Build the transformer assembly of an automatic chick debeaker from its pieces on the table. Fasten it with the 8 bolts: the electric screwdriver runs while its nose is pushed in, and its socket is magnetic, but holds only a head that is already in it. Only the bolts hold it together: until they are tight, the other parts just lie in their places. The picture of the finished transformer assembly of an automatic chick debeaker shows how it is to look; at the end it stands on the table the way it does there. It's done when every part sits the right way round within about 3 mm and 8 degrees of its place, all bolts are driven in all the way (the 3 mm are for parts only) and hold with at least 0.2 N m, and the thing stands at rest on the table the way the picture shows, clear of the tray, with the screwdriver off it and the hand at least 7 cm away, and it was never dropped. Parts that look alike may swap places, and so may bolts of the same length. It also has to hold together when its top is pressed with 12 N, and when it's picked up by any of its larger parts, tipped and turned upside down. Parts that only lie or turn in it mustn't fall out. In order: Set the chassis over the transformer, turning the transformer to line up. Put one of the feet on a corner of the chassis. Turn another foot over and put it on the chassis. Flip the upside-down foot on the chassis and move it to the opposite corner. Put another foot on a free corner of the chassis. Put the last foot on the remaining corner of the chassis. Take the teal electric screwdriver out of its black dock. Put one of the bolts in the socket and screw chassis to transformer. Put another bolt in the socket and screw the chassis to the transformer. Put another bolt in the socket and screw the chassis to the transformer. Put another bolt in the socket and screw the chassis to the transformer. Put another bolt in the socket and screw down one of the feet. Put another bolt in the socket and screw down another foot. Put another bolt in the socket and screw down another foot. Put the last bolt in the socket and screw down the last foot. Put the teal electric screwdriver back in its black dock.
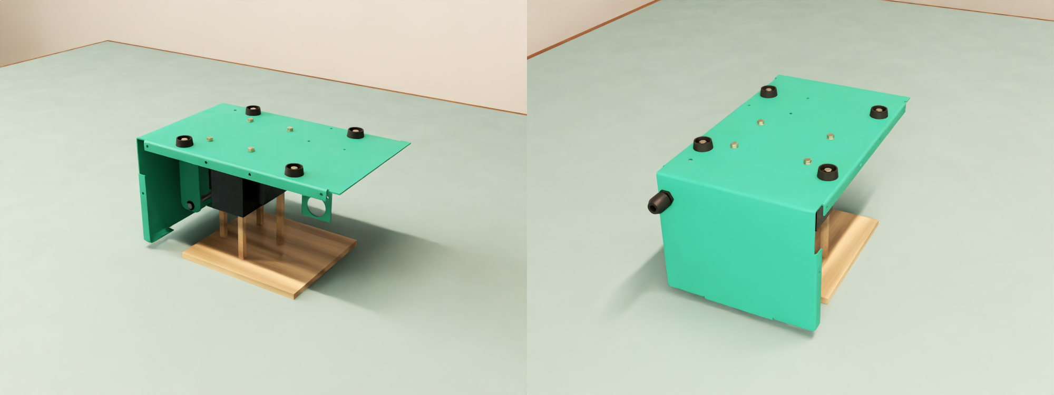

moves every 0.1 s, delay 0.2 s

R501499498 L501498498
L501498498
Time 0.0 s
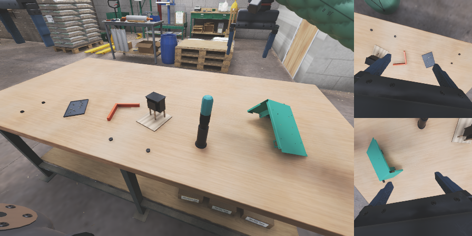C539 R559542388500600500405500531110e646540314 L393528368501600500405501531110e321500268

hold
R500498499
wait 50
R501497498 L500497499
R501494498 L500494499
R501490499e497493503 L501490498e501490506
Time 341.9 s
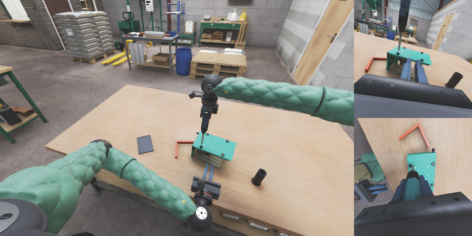C539 R532626389499600499532501595034e638561320 L535652348532502595595500468011e408637353

R499497492
R499497491
R499499492
R499500495
R500501497
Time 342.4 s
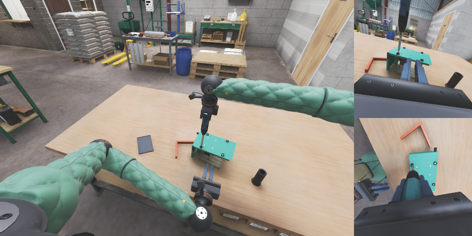C539 R531626386499600499532501595034e639561319 L535652348532502595595500468011e408637353

R501502498
R501502498
hold
hold
R500499499
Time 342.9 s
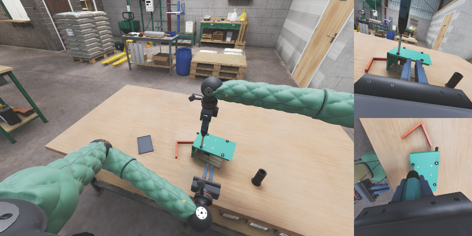C539 R531627385499600499532501595034e639562319 L535652348532502595595500468011e408637354

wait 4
R500497499
hold
R499497499
hold
hold
R500498499
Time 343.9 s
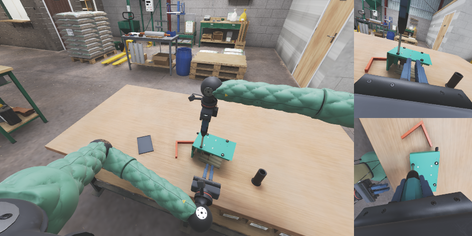C539 R531627385499600499532501595034e639562319 L535652348532502595595500468011e408637353

R500500499
hold
hold
hold
hold
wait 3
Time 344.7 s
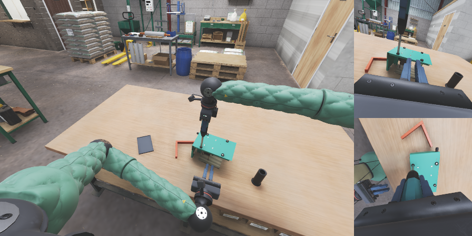C539 R531628385499600499532501595034e638562319 L535652348532502595595500468011e408637353

hold
R501498499
R502499498
R503499498
R500499499
R497498501
R497498499
R500498496
R502498497
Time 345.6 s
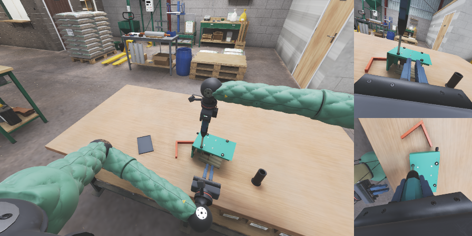C539 R531629386499600499532501595034e638563320 L535652348532502595595500468011e408637354

R503498500
R501498500
R497498499
hold
R497499499
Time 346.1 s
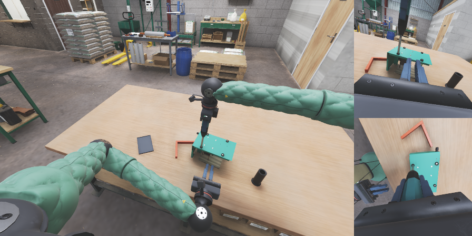C539 R531629386499600499532501595034e638563320 L535652348532502595595500468011e407637354

hold
hold
hold
hold
hold
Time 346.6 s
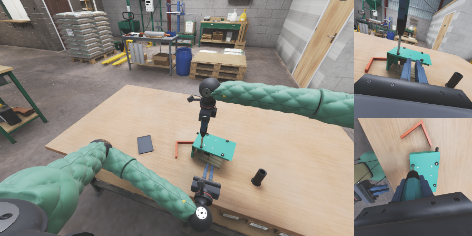C539 R530629386500600499532501595034e637562320 L535652348532502595595500468011e408637354

hold
R501499499
R502499499
R502499498
R501500498
hold
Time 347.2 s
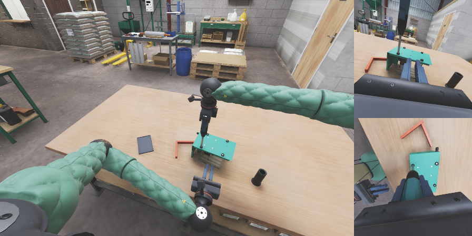C539 R531629386499600499532501595034e638563320 L535652348532502595595500468011e408637354

R500501499
R500502499
R500502499
hold
R500501499
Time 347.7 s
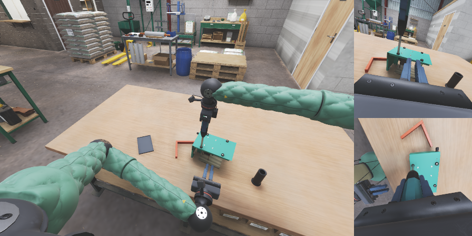C539 R531629386499600499532501595034e639563320 L535652348532502595595500468011e408637354

R500502499
hold
hold
hold
R500502498
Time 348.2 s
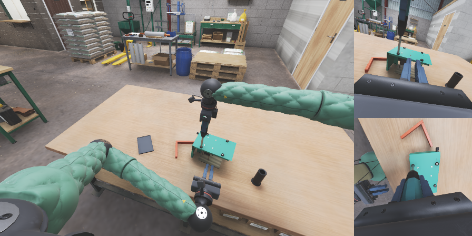C539 R531630386499600499532501595034e638564320 L535652348532502595595500468011e408637354

hold
hold
hold
R500502499
R501502499
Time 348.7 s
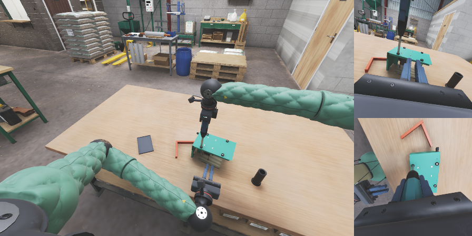C539 R531630386499600499532501595034e639564320 L535652348532502595595500468011e408637354

R501502499
hold
hold
R500502498
hold
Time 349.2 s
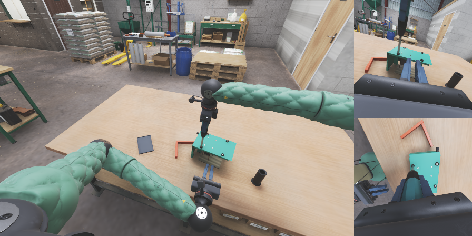C539 R531630386499600499532501595034e639564320 L535652348532502595595500468011e408637354

hold
hold
hold
hold
hold
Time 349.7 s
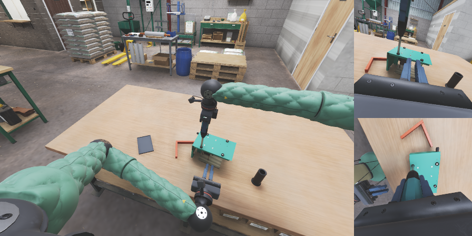C539 R531630386499600499532501595034e639564319 L535652348532502595595500468011e408637354

hold
hold
hold
hold
hold
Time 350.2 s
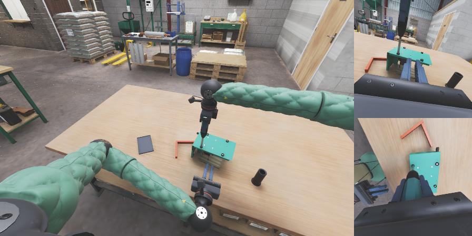C539 R531630386499600499532501595034e639564319 L535652348532502595595500468011e408637354

hold
hold
R501501499
hold
hold
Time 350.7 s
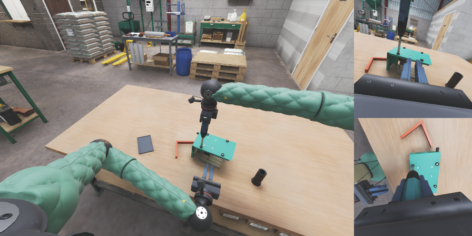C539 R531630386499600499532501595034e639564319 L535652348532502595595500468011e408637354

hold
hold
hold
hold
hold
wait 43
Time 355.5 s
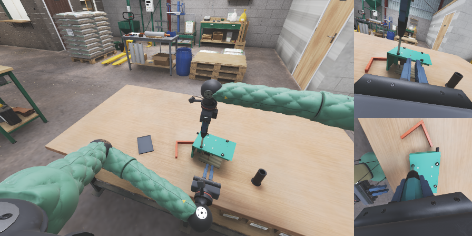C539 R531630386499600499532501595034e639564319 L535652348532502595595500468011e408637354

hold
hold
hold
hold
hold
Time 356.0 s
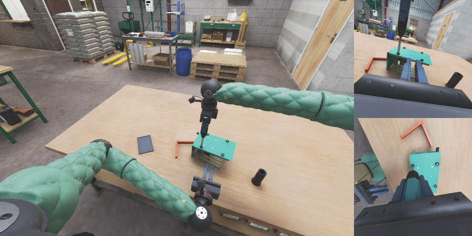C539 R531630386499600499532501595034e639564319 L535652348532502595595500468011e408637354

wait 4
R500500499
R500499499
R500494499
R501489499
R506482496
R513475492
R525475486
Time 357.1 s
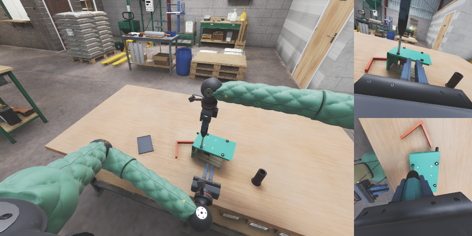C539 R532627385499600499532501595034e640562318 L535652348532502595595500468011e408637353

R536479480e528490476
R543484476
R548488474
R549494474
R548498475500499499500
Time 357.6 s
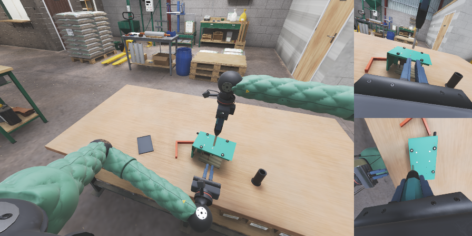C539 R551618376499600500532501595034e655557304 L535652348532502595595500468011e407637354

R549501475e531502460
R548502476
R546503477
R545506477e524504459
R544510477
